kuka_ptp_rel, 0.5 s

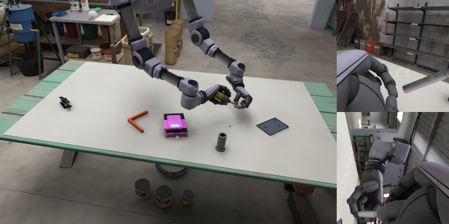R joints 14 -4 70 84 -69 -144, 539 2 168, 69 57 -45, -36 81 46, 24, tips 15 25 124, 22 64 125, 5 64 125, -12 59 122, -31 59 109. L joints 22 1 50 81 -39 -47, 590 79 90, 17 -74 -65, -95 4 -30, 0, tips 15 -43 108, 21 -51 109, 5 -44 65, -12 -42 57, -28 -39 52. Torso joints 605. Base. Camera 1011 -981 827, -54 62 -58, 75 66 1

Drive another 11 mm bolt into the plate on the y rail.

R: GRIP(9.4)
R: SET_thumb({thumb_x 0.6, thumb_y 0.0, thumb_z 0.9})
R: SET_index({index_x 0.0, index_y 0.0, index_z 1.0})
L: PTP_REL {A1 -0.83, A2 -0.17, A3 2.07, A4 -1.65, A5 -0.10, A6 1.97}
